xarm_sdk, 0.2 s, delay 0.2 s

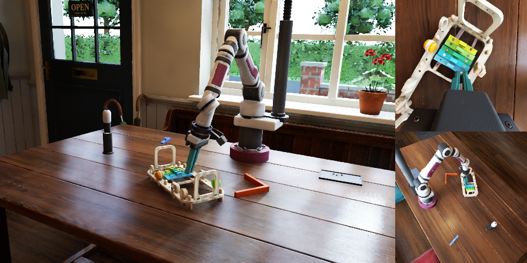R 404 -68 54, -4 -28 -96, -100 8 2, 6. Camera 1375 488 471, -85 -46 -24, -49 87 3
arm.set_servo_cartesian([404.4, -67.7, 53.6, 178.9, -16.1, -94.1])
arm.set_gripper_position(64)

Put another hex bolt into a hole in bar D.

arm.set_servo_cartesian([404.4, -67.7, 48.5, 178.9, -16.1, -94.1])
arm.set_gripper_position(0)
